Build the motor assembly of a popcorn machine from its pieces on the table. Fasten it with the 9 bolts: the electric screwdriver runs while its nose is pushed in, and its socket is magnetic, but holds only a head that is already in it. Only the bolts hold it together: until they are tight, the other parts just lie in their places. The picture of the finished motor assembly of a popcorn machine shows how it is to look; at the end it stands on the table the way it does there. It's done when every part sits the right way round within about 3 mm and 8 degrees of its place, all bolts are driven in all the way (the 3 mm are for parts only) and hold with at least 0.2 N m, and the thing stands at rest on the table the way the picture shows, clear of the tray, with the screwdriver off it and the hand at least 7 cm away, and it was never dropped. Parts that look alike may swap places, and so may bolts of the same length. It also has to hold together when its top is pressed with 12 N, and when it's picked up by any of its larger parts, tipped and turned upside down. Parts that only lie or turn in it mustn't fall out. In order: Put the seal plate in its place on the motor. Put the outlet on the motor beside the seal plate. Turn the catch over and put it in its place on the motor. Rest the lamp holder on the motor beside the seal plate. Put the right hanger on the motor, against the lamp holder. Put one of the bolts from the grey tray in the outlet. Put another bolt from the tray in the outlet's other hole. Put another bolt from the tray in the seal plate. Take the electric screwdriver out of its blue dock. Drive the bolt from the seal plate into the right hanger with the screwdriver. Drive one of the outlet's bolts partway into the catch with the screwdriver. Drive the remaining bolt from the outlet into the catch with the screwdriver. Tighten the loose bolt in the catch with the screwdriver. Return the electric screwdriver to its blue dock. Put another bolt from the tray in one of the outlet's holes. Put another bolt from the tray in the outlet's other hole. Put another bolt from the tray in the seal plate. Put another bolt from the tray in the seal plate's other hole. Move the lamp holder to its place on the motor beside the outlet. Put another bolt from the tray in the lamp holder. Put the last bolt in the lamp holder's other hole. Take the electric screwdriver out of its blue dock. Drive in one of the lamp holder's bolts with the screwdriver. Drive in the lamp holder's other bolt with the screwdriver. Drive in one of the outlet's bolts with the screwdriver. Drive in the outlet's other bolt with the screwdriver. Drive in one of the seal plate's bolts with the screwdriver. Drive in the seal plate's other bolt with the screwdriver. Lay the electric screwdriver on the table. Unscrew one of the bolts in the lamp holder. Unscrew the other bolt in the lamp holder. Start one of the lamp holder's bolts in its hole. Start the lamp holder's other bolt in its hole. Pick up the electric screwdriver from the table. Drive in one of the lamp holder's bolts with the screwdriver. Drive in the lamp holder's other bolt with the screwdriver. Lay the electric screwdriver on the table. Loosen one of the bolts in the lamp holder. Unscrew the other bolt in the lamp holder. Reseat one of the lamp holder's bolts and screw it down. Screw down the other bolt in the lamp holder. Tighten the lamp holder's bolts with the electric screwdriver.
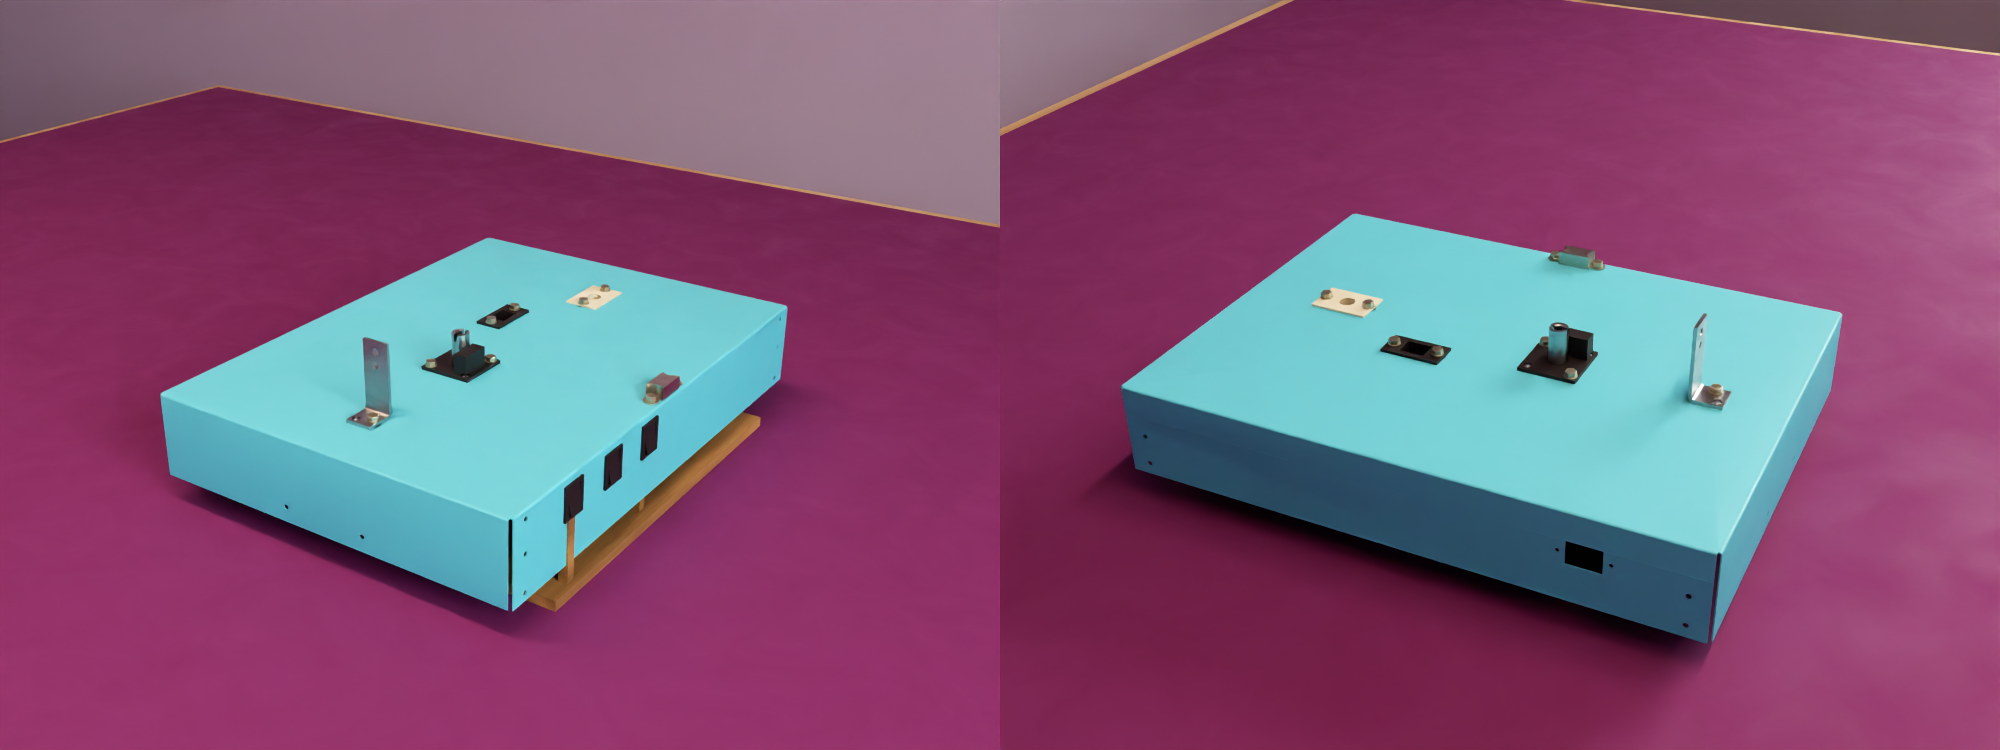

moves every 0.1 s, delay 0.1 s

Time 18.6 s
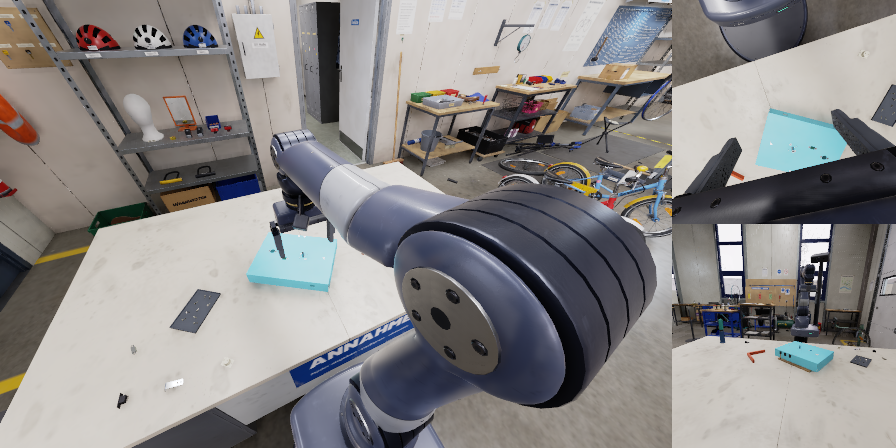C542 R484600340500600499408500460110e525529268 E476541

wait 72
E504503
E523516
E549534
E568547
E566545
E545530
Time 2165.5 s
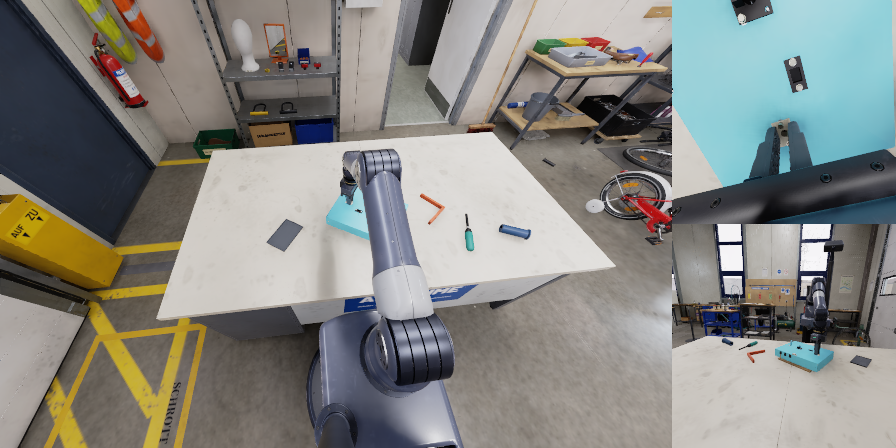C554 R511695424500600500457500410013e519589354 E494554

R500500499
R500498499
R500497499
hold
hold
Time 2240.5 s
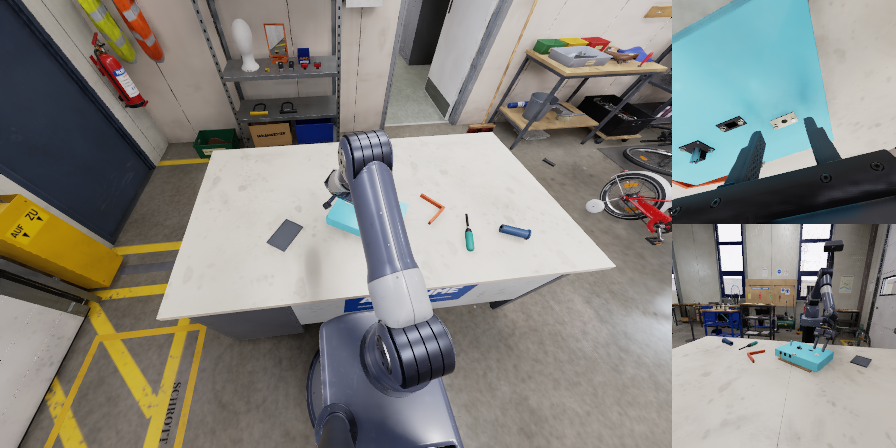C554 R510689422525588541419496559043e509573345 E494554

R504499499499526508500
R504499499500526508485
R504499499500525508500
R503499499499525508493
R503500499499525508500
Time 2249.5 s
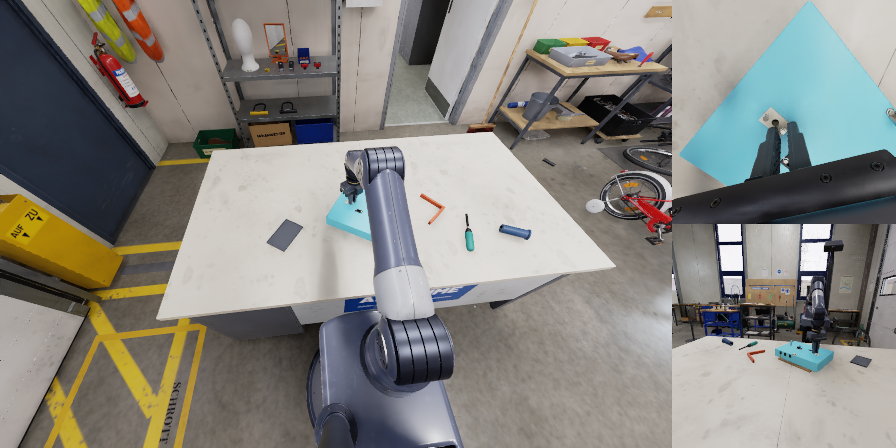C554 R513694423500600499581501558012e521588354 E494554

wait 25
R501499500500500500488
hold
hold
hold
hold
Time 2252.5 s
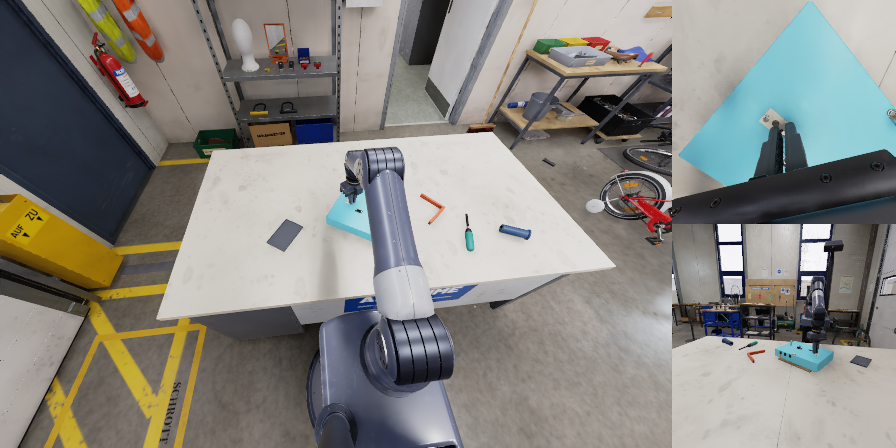C554 R513694423500600499581501558006e521588354 E494554

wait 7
R500500499501485500500
R500500499501465500500
R501500499500454500500
R501499500500452500500
R501499500500451500500
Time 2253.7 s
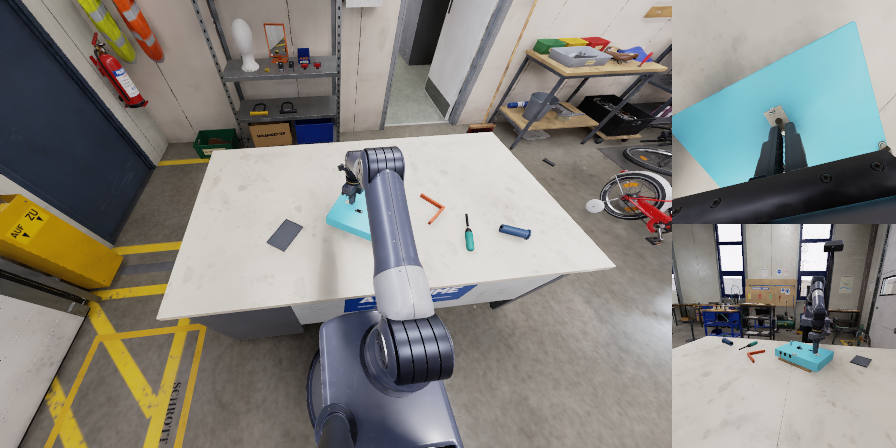C554 R513694423500600499549500587006e521588354 E494554

R500499500500451500500
R501499500500451500500
R501499500500451500500
R501499500500451500500
R501500500501452500500
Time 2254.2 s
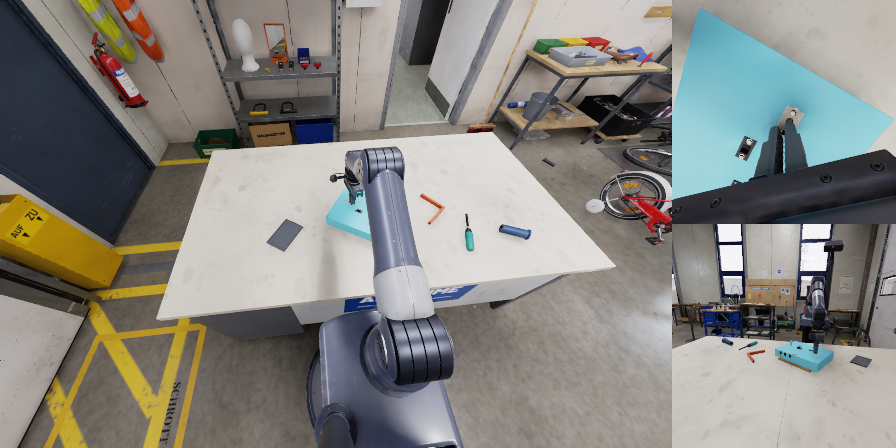C554 R513694423500600499451501587006e521588354 E494554

R501500499501451500500
R501500499500450500500
R500500499500451500500
R500499500500452500500
R500499500500451500500
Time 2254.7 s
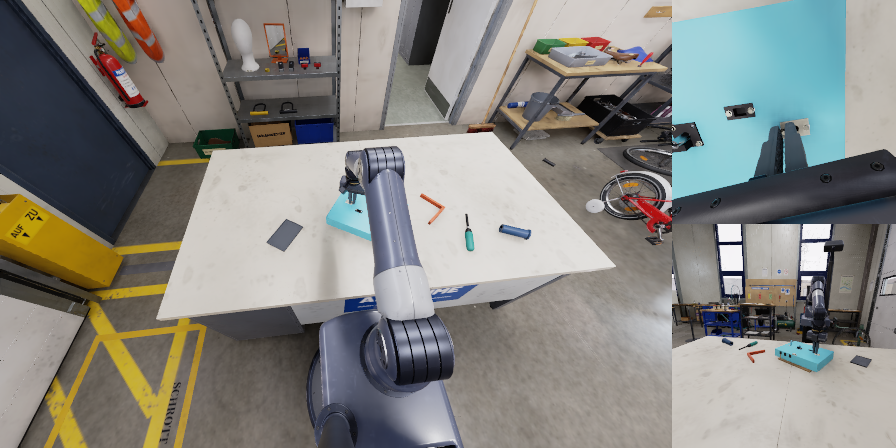C554 R513694423500600500401500512006e521587354 E494554

R500499500500451500500
R501499499500452500500
R500499499500451500500
R500499498500452500500
R501499498500451500500
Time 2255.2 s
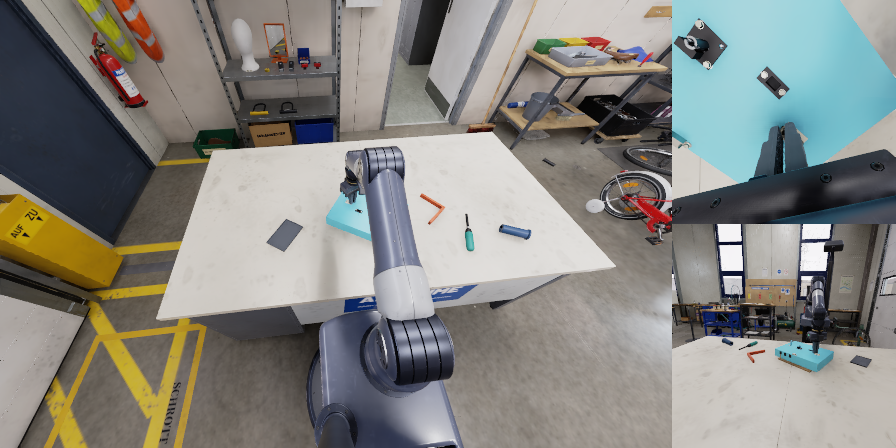C554 R513694423500600499432499427006e521587353 E494554

R501499499500451500500
R501500499500451500500
R501500499500451500500
R501500499500451500500
R500500499500452500500
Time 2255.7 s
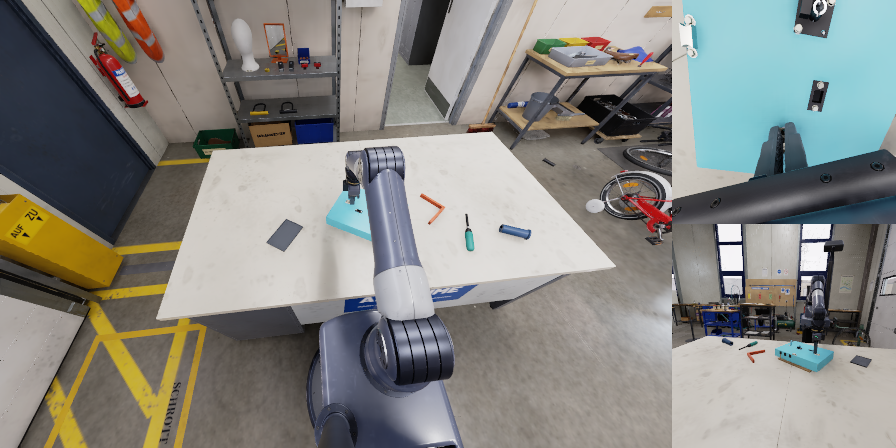C554 R513694423500600499510499400006e521587353 E494554

R500500499500452500500
R501500499500451500500
R501500499500452500500
R501500499500466500500
R501500499500486500500
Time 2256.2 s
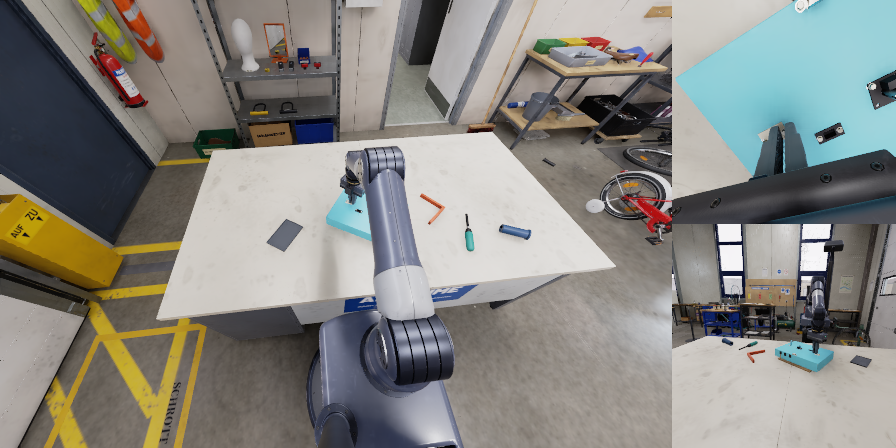C554 R513694423500600499588500453006e521587353 E494554

R501500499500497500500
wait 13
R501499499
R501498499
hold
R500498500
hold
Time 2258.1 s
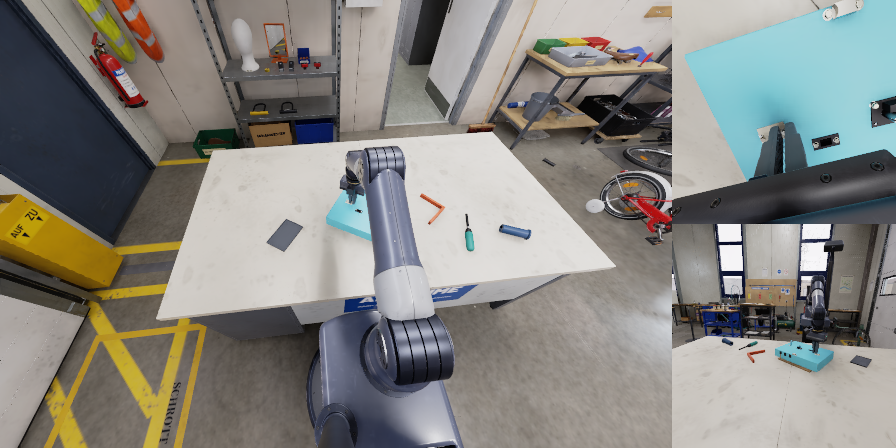C554 R513694423500600499591500459006e521587353 E494554

hold
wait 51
R500500499
R500500498
hold
R501500499
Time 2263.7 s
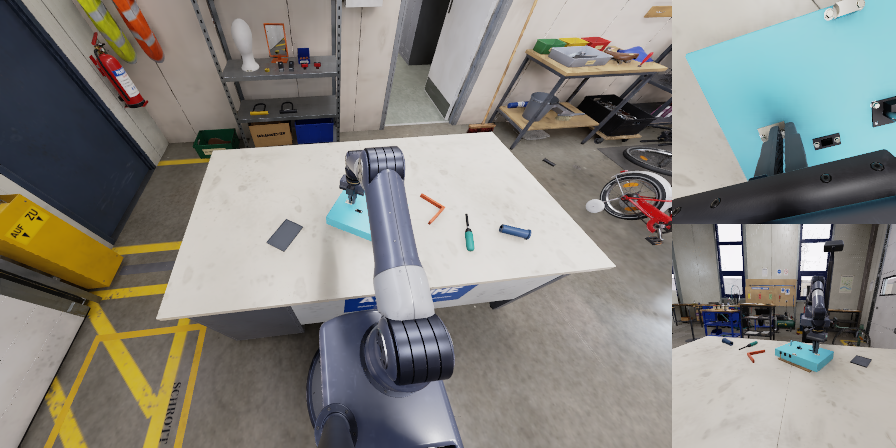C554 R513694423500600499591500458006e521587353 E494554

R501501499
R500501499
hold
R500499499
hold
hold
hold
hold
hold
hold
hold
hold
hold
hold
hold
hold
hold
hold
hold
hold
hold
R501500499
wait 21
R501500499500500500515
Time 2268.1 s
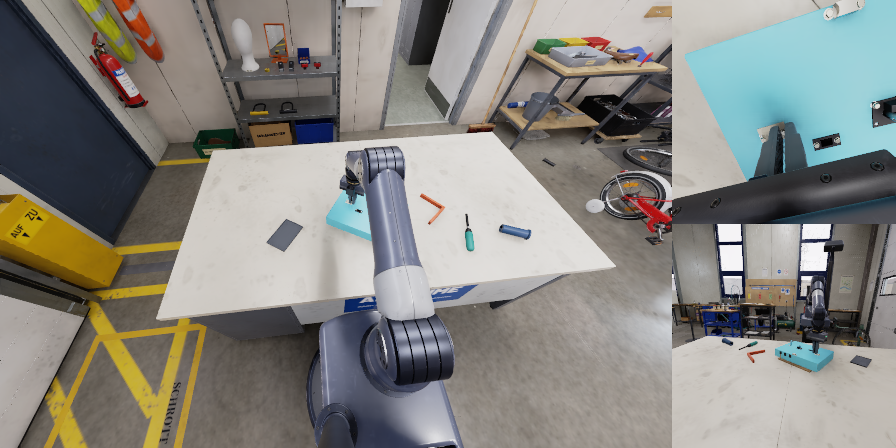C554 R513694423500600499591500459006e521587353 E494554

R501500499500500500507
hold
hold
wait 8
R500499499500509500500
R500499499500526500500
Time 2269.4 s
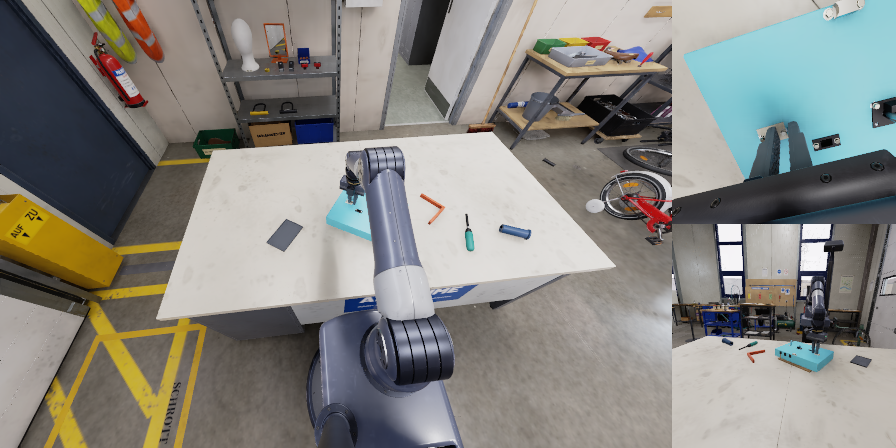C554 R513695423500600499590500457013e521588353 E494554

R501499500500538500500
R501499500500541500500
R501499499500541500500
R500499499500541500500
R500499499500541500500
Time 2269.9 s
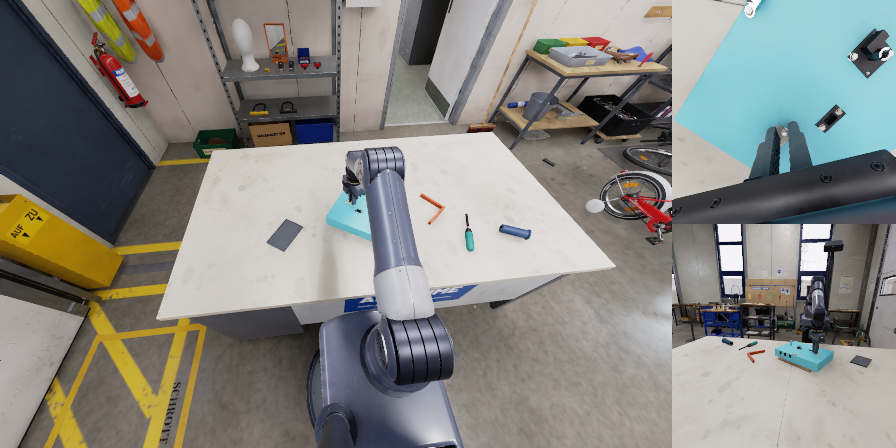C554 R514695423500600499546499411013e521588353 E494554

R500499499500542500500
R500499499500542500500
R500499500500541500500
R501499500500532500500
R501499499500515500500
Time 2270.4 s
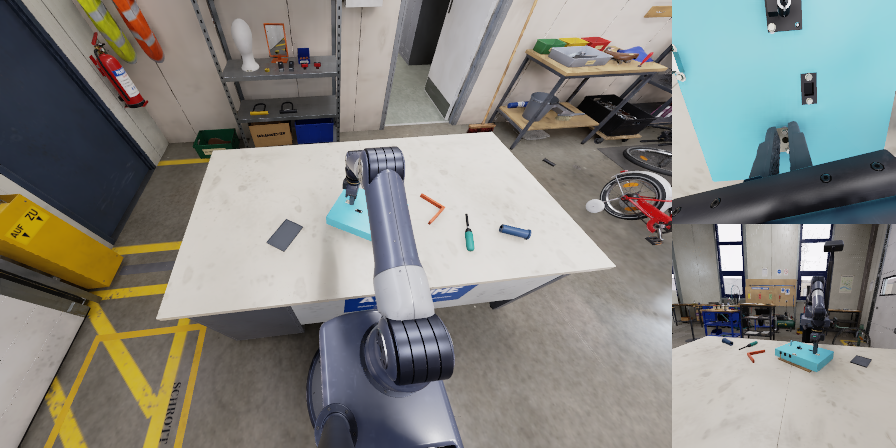C554 R513694423500600499469499405013e521588354 E494554

hold
hold
hold
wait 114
R499499500
R498499500
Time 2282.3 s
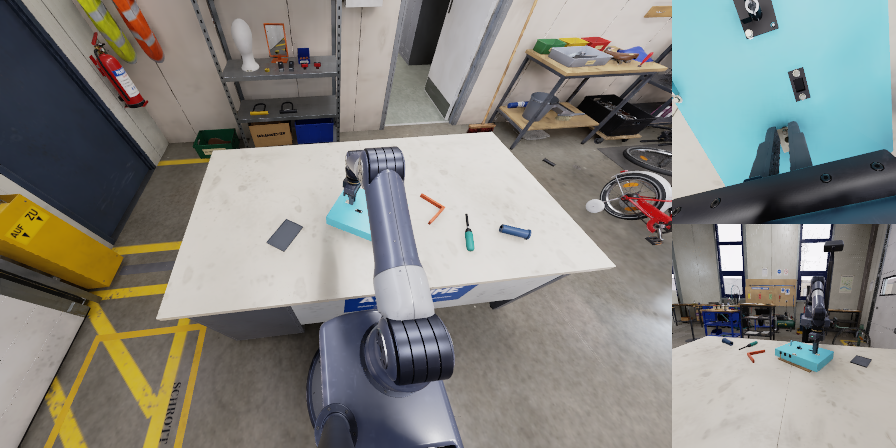C554 R513694423500600499457499410013e521588354 E494554

R497500501
R496500501
R496500501
R497500501
R498500500
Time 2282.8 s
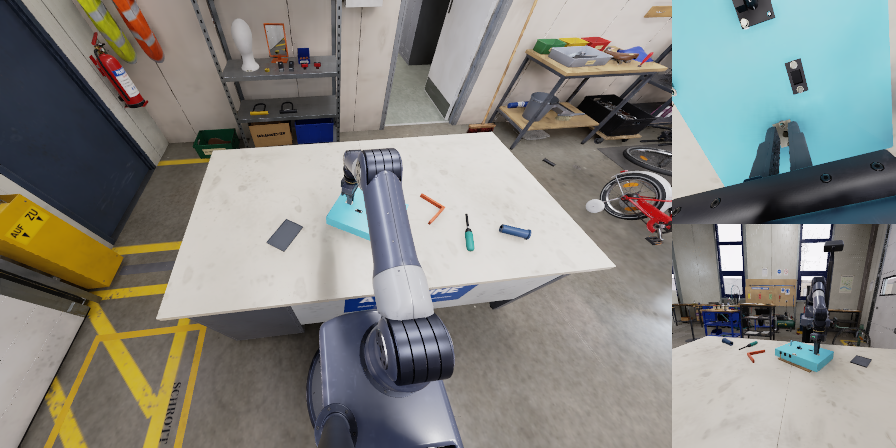C554 R511695424500600499457499410013e520589354 E494554

R498500499
R499501499
hold
R501502500
R501503500
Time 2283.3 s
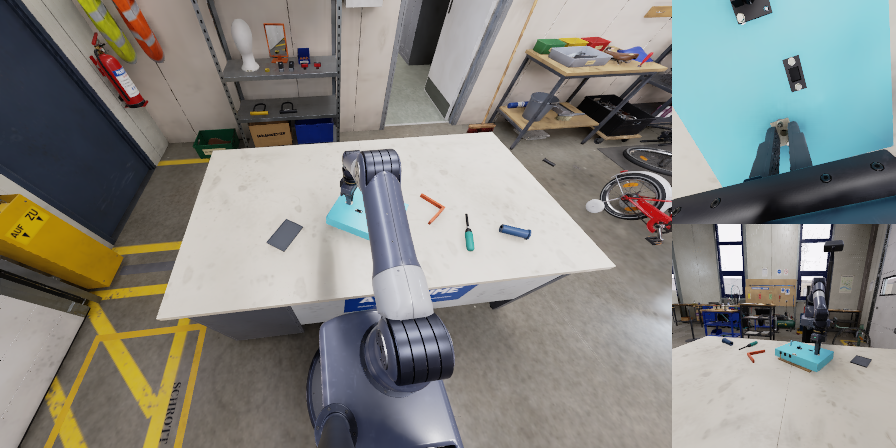C554 R511695424500600499457499410013e519590354 E494554

R501504500
R501506500
R501507500
R501509499
R501509499501500501500
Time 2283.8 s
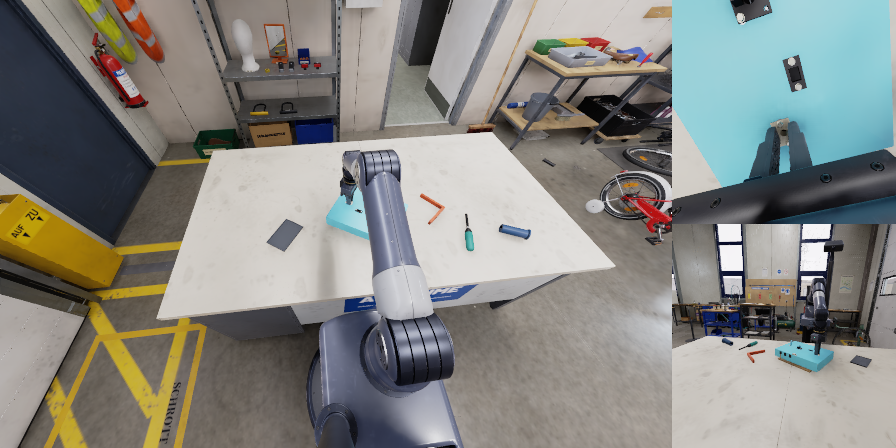C554 R511695424500600499457499410013e519590355 E494554

R501509500502500502500
R501510500500500502500
R501510500497500501500
R501510500496500500500
R500510499498500498500
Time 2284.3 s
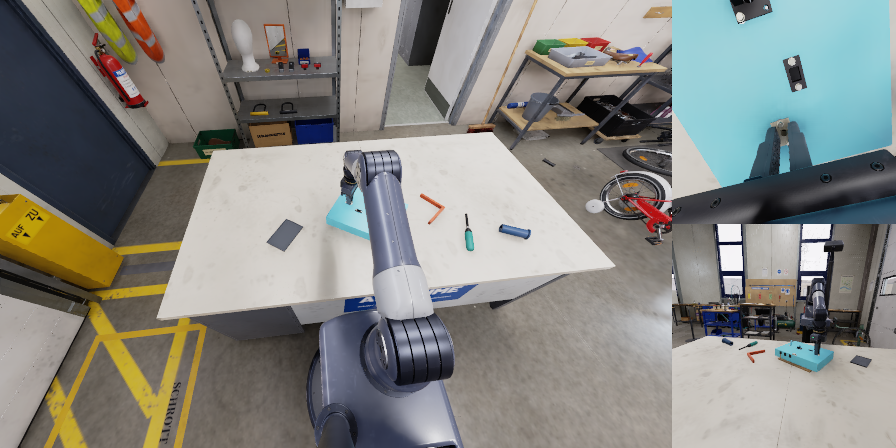C554 R511695425498600497457496410012e520592355 E494554

R500510499500500497500
R500510499501500496500
R500510499502500497500
R501510499503500499500
R501509500503500501500
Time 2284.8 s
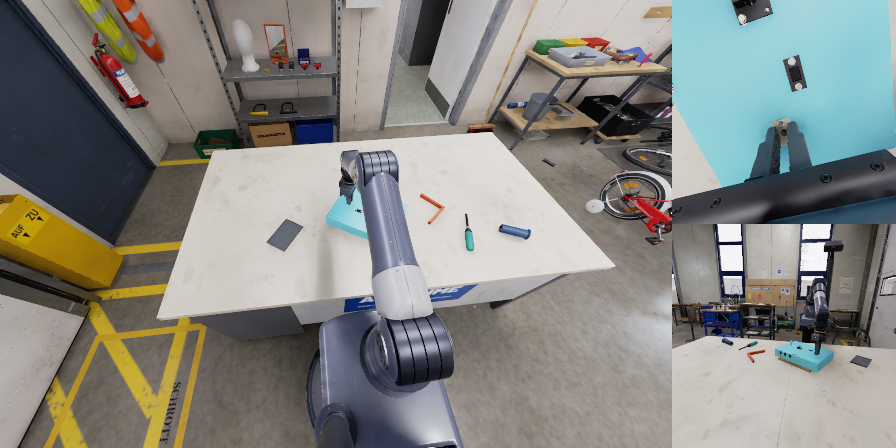C554 R511695425503600499457501410012e518591355 E494554

R501509500503500503500
R501509500501500503500
R501509500499500503500
R501509499497500503500
R501510499496500501500
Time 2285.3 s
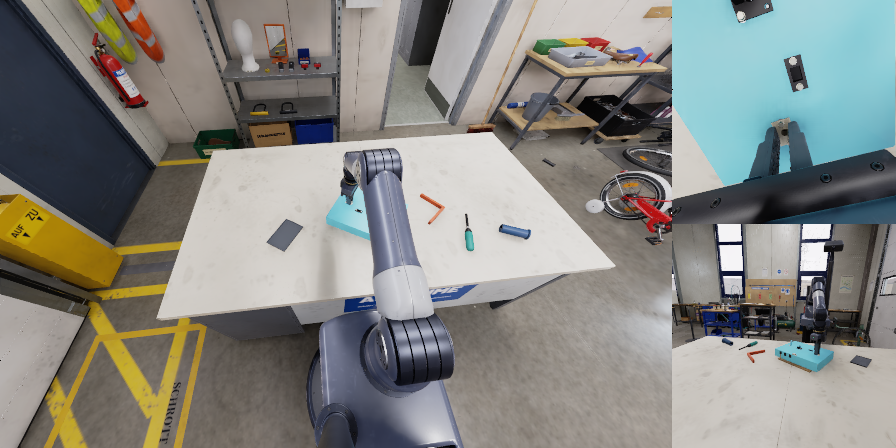C554 R511695425498600501457500410014e520589354 E494554

hold
R501510499499500498500
R501510499500500498500
R501510499501500499500
R501510499501500499500
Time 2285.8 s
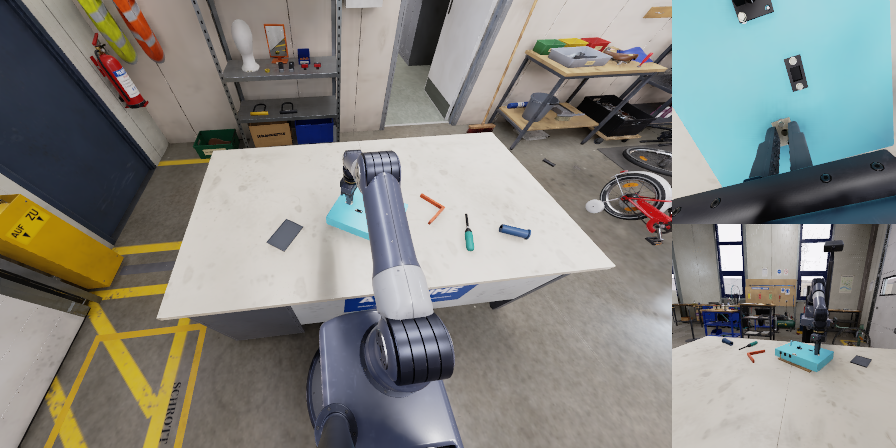C554 R511695425499600499457498410013e520591355 E494554

hold
R501508499
R501506499
R501504499
R501502499
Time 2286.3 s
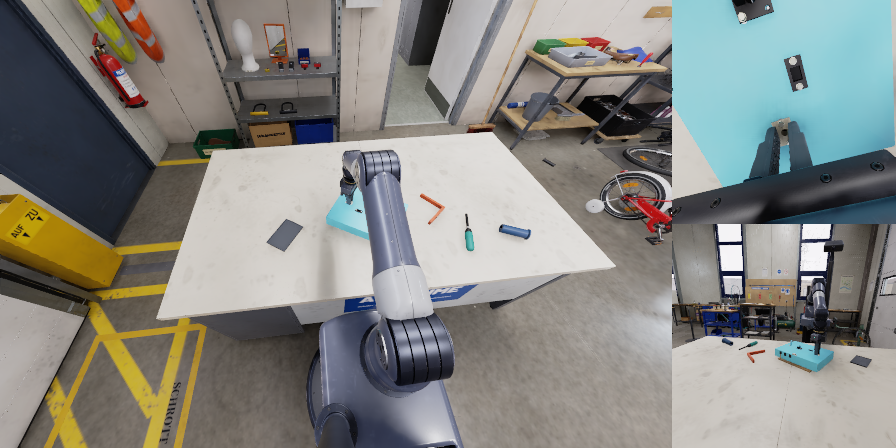C554 R511695425500600499457499410013e519590355 E494554

R501500499
R501499499
R502497498
R503497497
R504497497
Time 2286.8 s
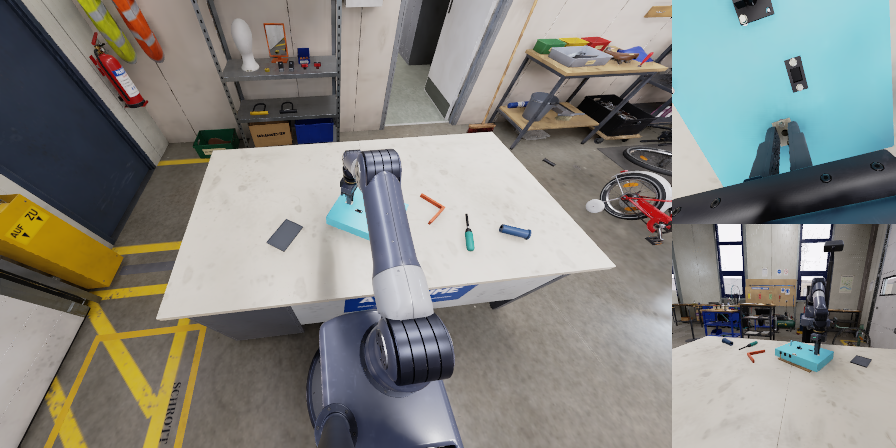C554 R515693422500600499457499410013e523587352 E494554

R505499497
R505500497
R505500497
hold
R501500499
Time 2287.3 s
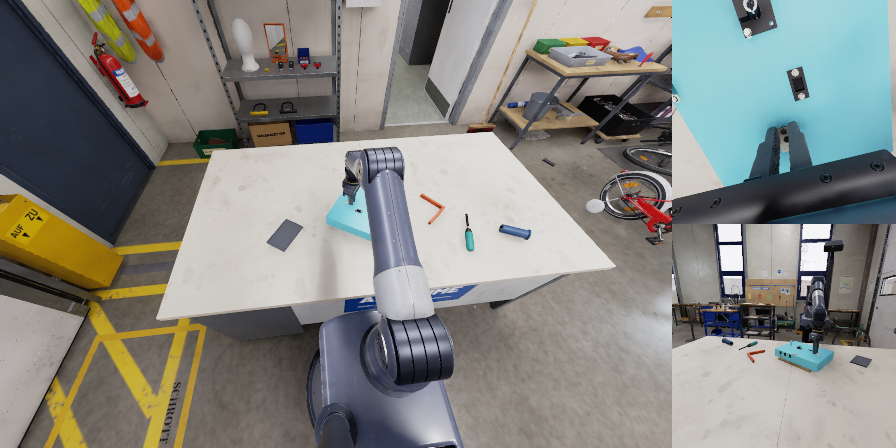C554 R513695423500600499457499410013e521588354 E494554

R500500499501500500497
R500500499501500500506
R501499499500500500506
R501499499500500500506
R501500499500500500506
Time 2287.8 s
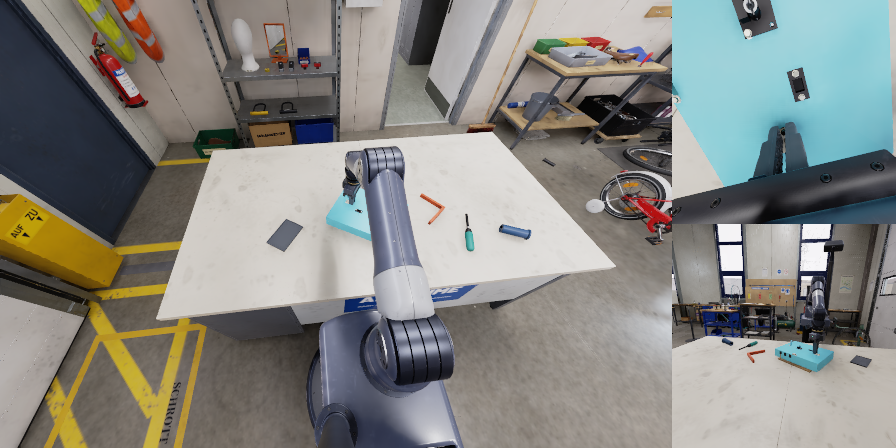C554 R513695423500600499457500410007e521588353 E494554

hold
R500500499500500500506
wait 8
R501500499500500500504
hold
R501500499500508500500
R501500499500524500500
R501501499500536500500
R501501499500540500500
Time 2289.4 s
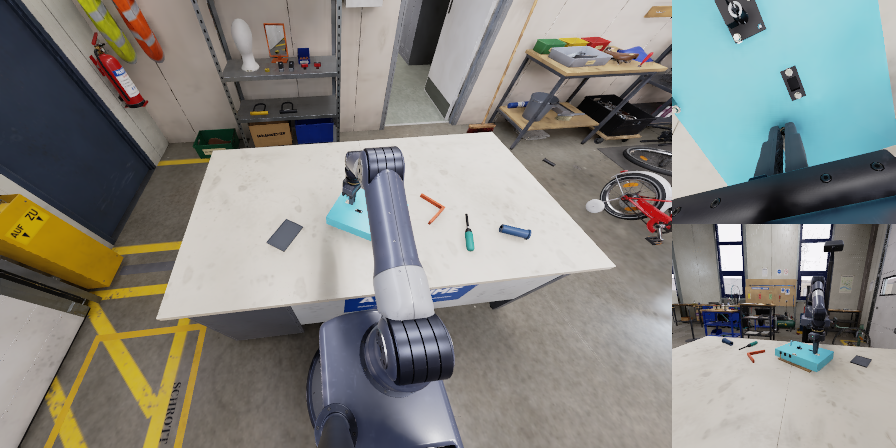C554 R513695423500600499436500423006e521588354 E494554

R501500499500540500500
R501500499500539500500
R500500499500540500500
R500500499500540500500
R500500499500539500500
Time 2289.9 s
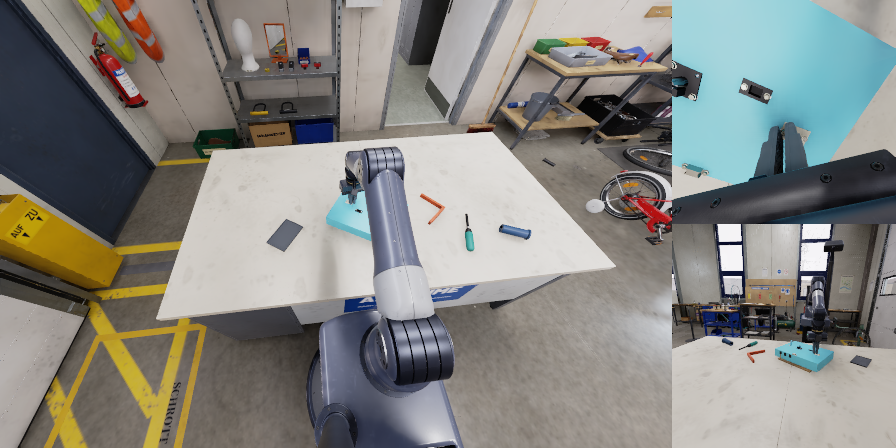C554 R513695423500600499401500489006e521588354 E494554

R501500499500540501500
R501500499500540501500
R500500499500540500500
R500500499500540500500
R500500499500539500500
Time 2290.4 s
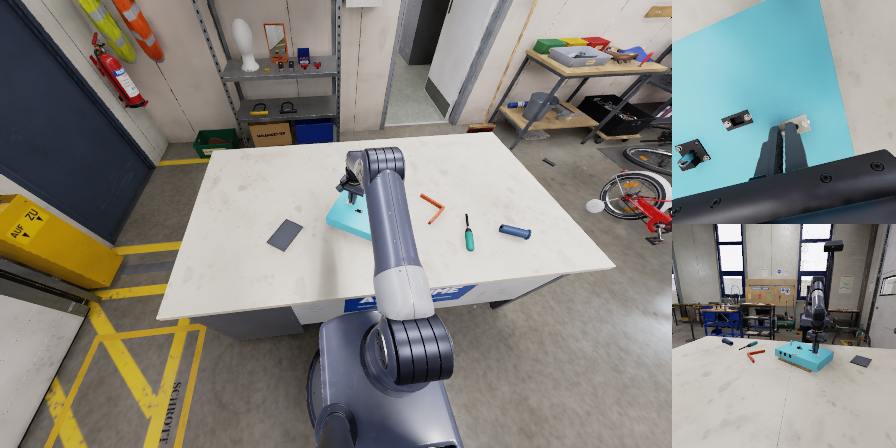C554 R513695423500600499421500561006e521588354 E494554

R500500499500540500500
R500500499500540500500
R500500499500540500500
R500501499500540500500
R500500499500539500500
